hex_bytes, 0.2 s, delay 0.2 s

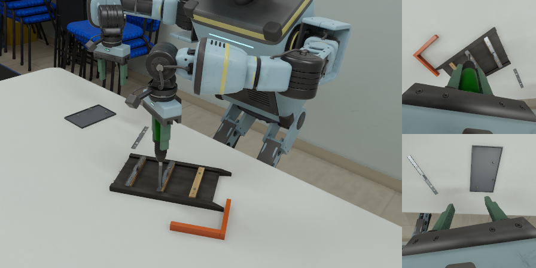R -250 559 1296, 0 100 1, -92 0 39, 70. L -57 537 883, 0 100 0, -53 0 85, 31. Base. Camera 1461, 4 50 87, 100 -8 0

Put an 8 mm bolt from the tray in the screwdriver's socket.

8008008008008008005D0800800800800800800FFF800800800
